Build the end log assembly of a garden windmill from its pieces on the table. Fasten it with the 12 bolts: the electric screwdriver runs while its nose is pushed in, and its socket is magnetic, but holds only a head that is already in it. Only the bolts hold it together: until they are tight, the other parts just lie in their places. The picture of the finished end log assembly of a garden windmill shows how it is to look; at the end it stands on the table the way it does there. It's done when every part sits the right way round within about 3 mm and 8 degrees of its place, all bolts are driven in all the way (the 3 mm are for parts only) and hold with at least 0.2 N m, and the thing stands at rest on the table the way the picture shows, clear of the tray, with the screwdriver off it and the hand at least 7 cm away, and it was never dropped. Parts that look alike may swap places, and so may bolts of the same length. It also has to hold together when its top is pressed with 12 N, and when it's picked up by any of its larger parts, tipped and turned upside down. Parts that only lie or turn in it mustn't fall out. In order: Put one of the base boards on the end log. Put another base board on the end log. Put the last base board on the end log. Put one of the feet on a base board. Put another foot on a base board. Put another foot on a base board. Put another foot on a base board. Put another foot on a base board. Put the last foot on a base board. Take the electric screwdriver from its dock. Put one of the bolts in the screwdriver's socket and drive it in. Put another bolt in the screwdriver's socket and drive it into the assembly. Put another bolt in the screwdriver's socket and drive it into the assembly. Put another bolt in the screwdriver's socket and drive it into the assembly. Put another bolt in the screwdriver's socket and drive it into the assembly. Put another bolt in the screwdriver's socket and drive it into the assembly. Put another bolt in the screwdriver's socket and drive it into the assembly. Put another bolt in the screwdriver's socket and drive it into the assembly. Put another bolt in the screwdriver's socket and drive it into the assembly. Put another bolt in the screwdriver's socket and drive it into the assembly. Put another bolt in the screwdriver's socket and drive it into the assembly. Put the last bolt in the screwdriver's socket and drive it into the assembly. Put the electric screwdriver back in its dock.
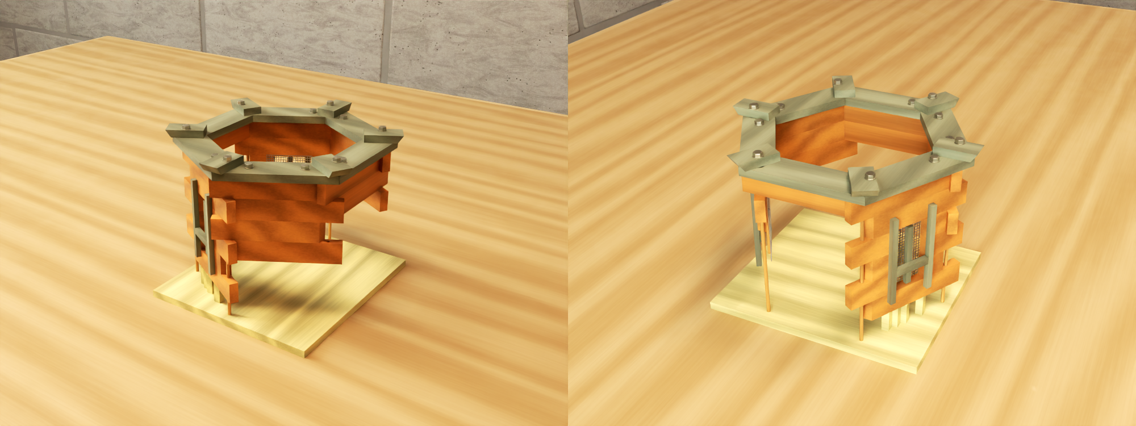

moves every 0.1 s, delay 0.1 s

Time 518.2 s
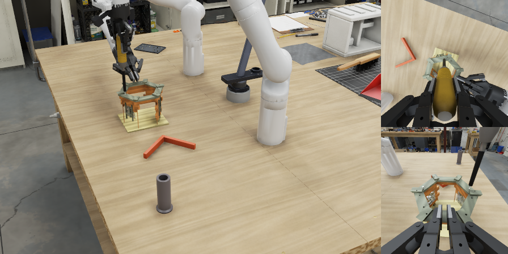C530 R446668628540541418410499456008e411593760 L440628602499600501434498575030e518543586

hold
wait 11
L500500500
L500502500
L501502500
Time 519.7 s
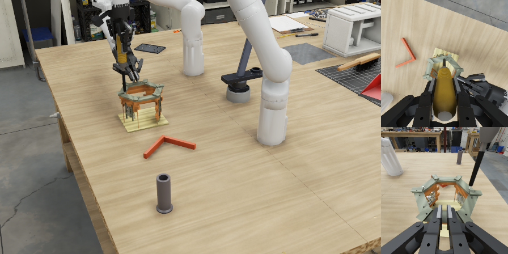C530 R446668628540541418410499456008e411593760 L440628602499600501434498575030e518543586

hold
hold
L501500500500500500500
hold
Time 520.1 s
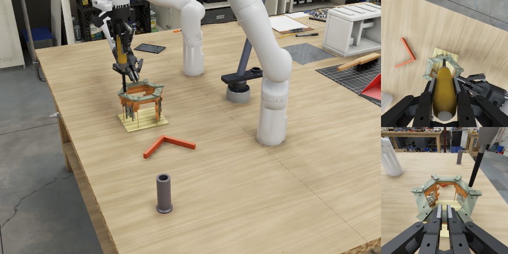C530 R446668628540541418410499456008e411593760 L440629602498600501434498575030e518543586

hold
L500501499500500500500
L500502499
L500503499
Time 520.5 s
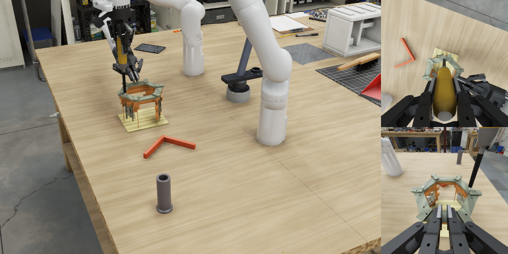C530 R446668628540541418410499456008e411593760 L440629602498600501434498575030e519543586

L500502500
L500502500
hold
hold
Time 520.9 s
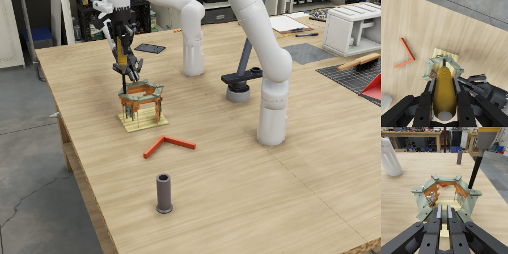C530 R446668628540541418410499456008e411593760 L440630602498600501434498575030e519543586

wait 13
R500501500 L500502500
R500502500 L500504500
R500503500 L500506500
R500504499 L500507500
R500504499 L500506500
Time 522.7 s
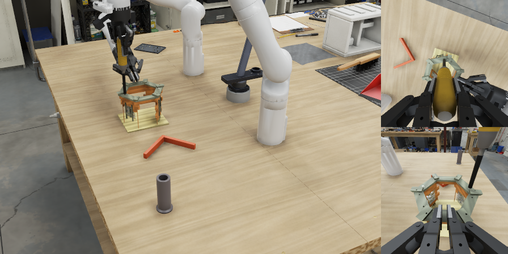C530 R446669628540541418410499456008e411594760 L440631602498600501434498575030e519543586

R500504500
R500505501 L501506500
R500506501
hold
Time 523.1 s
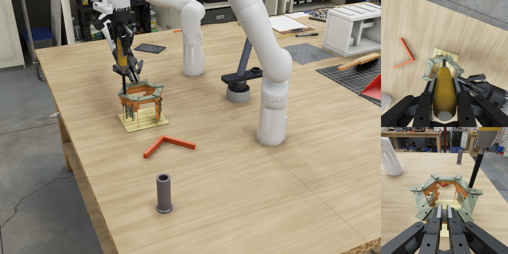C530 R446669628540540418411499455007e410595760 L440631602498600501434498575030e519543586

L500506500
hold
hold
L500506500
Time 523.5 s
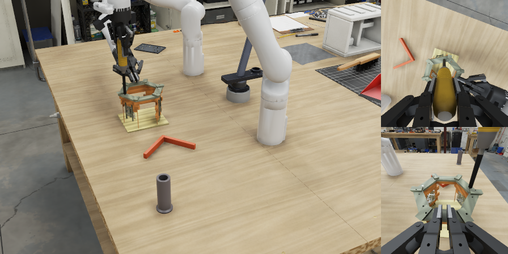C530 R446669628541540418410499455007e410596761 L440631602497600501434497575030e519542586

hold
L500506500
hold
L500507500
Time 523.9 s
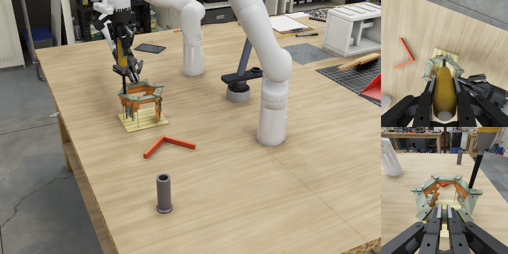C530 R446669628541540418410499455007e410596761 L440631602498600501434498575030e519543586

hold
hold
hold
hold
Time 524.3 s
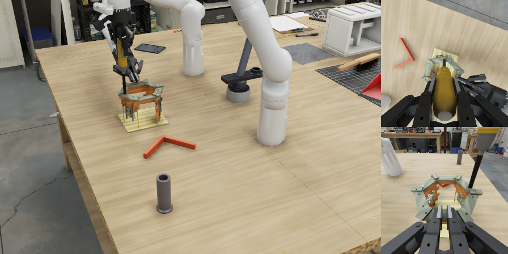C530 R446669628541540418410499455007e410596761 L440632602498600501434498575030e519543586

hold
hold
L500506500
hold
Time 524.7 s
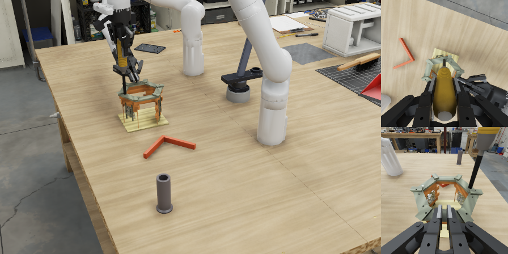C530 R446669628541540418410499455007e410596761 L440632602498600501434498575030e519543586

hold
L500506500
hold
L500507501
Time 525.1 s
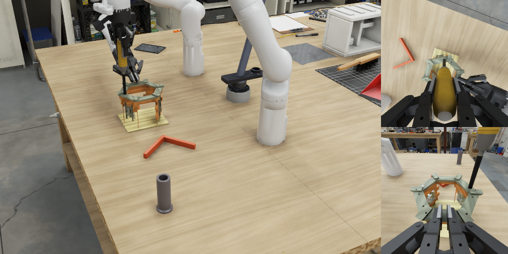C530 R446669628541540418410499455007e410596761 L440632602498600501434498575030e519543586

hold
hold
L500506500
hold
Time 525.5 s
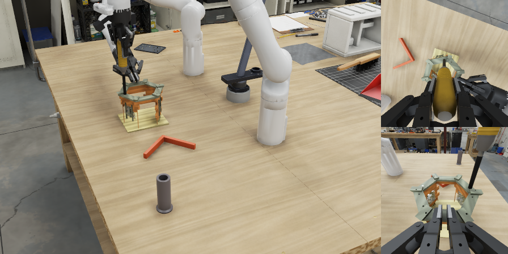C530 R446669628541540418410499455007e410596761 L440632602498600501434498575030e519543586

hold
hold
hold
hold
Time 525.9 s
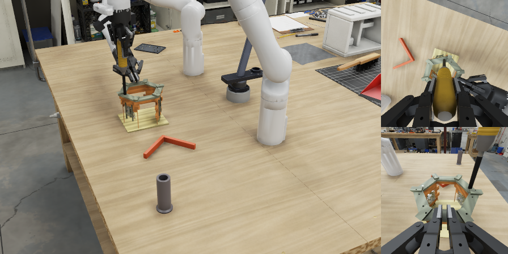C530 R446669628541540418410499455007e410596761 L440632602498600501434498575030e518543586

hold
hold
hold
hold
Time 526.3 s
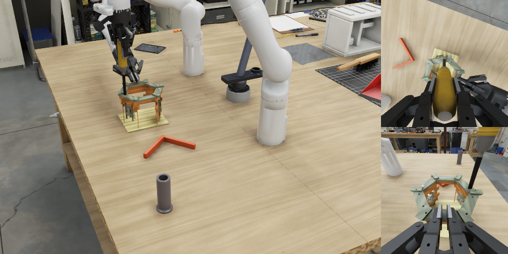C530 R446669628541540418410499455007e410596761 L440632602498600501434498575030e518543586

hold
hold
hold
hold
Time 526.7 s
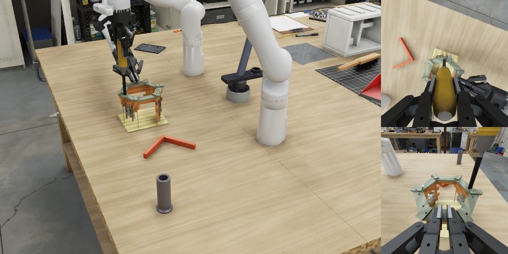C530 R446669628541540418410499455007e410596761 L440632602498600501434498575030e518543586

hold
hold
hold
hold
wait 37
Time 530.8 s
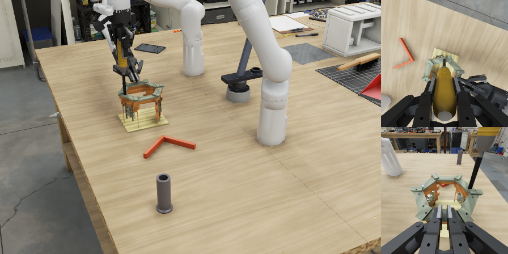C530 R446669628541540418410499455007e410596761 L440632602498600501434498575030e518543586

hold
hold
L500504500
L500501500
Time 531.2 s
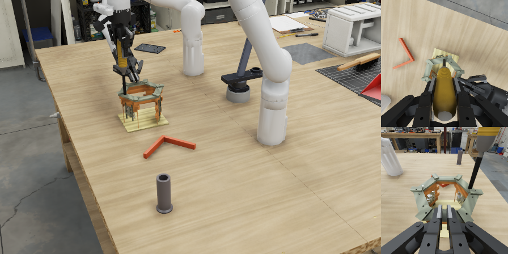C530 R446669628541540418410499455007e410596761 L440632602498600501434498575030e518543586

L501497500
L501494500
L501491500
L500487500
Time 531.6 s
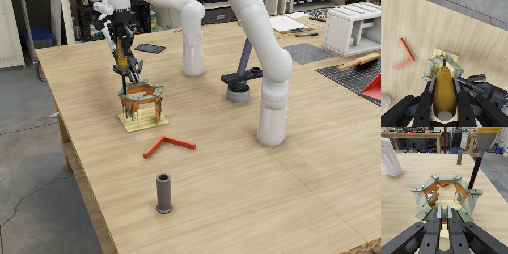C530 R446669628541540418410499455007e410596761 L440631602497600501434497575030e519542586

R500504500 L500483501
R500499501e504488497 L500481500500500499500
R499494503 L500475501
R497491507 L499474504500500499500
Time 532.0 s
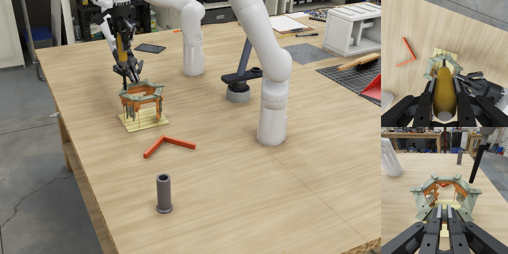C530 R446669628540540418410500456008e410595760 L441625602498600501434498575030e519543586

R494491513 L500479512
R489491521501501500500 L500487524
R488488527502501499500 L500492534
R492486533504503495500 L500497539
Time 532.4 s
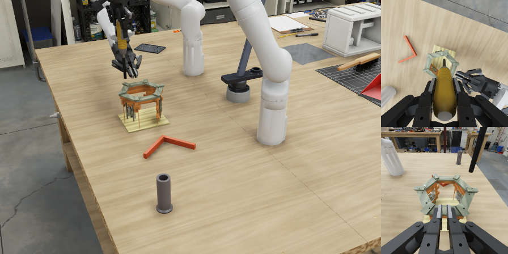C530 R443666633540541418410499456008e415588764 L441616607499600501434499575030e517544588

R499484536507505491500 L500500539
R504483537512509487500 L501499540
R509482536515512484500 L503499540
R511484536516514482500 L503498538500500500500
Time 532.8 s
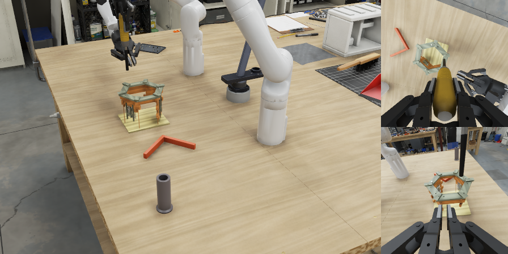C530 R442660646538544419408511462008e429573772 L441616622499600501434499575030e514547596

R513486537516514481500 L502498533
R514488538516515482500 L501498524
R514488538516516482500 L501498515
R514489538516516482500 L500499507
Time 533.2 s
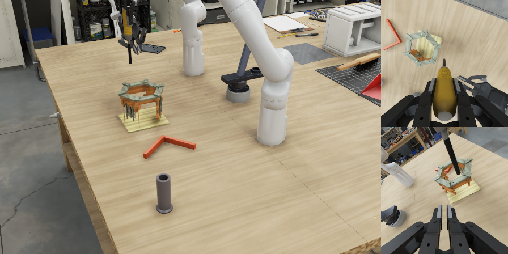C530 R447653664534554423411544492008e452552770 L442615638500600500434499575030e511551604

R513489538515517482500
R514490538514518483500
R514491539514518483500
R514493540514518483500
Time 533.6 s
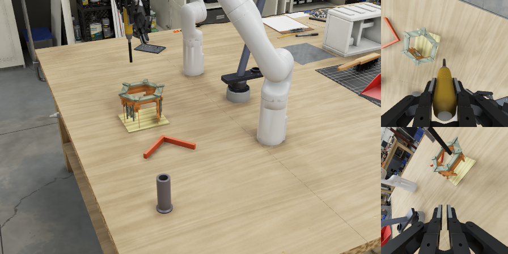C530 R453648681529563428427563525008e476538761 L442615640500600501434499575030e511552605

R513495540514519484500
R513495539514519484500
R513495539513520484500
R512497541513521485500
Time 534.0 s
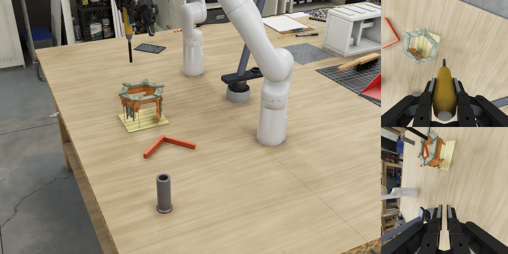C530 R459645698524570433454569556008e492531747 L442615639500600501434499575030e511552604

R510499542513521485500
R508500543512521485500
R507501544512522486500
R506502543512522487500
